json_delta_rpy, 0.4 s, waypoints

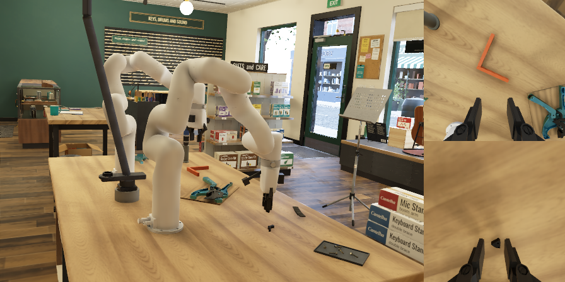R 493 -299 802, 0 0 -100, 38 93 0, 32. L 432 330 961, 0 0 -100, 50 -87 0, 41. Camera -349 -1552 1293, 42 89 -17, 91 -41 6

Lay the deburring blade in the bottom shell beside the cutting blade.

{"right": {"position": {"x": -0.5, "y": 0.4, "z": -12.1}, "grip": 0.29}, "left": {"position": {"x": 0.0, "y": 0.1, "z": 0.0}}}
